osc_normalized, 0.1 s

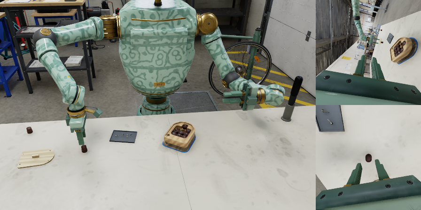R 495 -360 73, 0 0 -100, 100 0 0, 38. L 468 242 214, 0 -100 0, 0 0 -100, 18. Camera 1355 -145 756, -84 10 -53, 11 99 0

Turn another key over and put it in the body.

[0.002, 0.000, -0.054, 0.000, 0.000, 0.000, 0.31, -0.026, -0.118, -0.023, 0.000, 0.000, 0.000, 0.67]
